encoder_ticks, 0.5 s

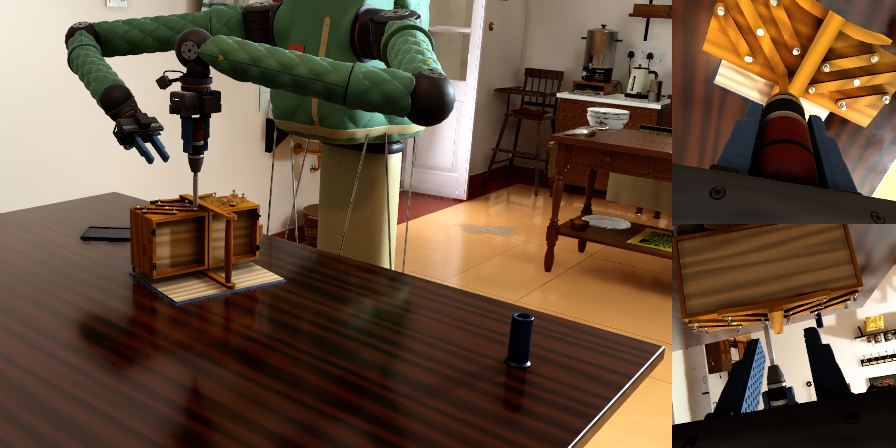R joints 79 53 -99 117 -71 27 140, 673 -46 238, 8 83 -56, -99 10 0, 33. L joints 75 43 -73 108 81 -99 153, 746 166 304, 0 0 -100, -100 0 0, 35. Torso joints 754. Camera 1955 1449 631, -78 -57 -27, -60 80 5
2951,2646,926,3385,1239,2354,3638,33,2900,2543,1214,3281,2972,924,3784,35,754

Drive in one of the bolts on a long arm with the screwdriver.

2951,2646,927,3384,1239,2354,3637,33,2897,2543,1213,3282,2970,926,3785,25,754
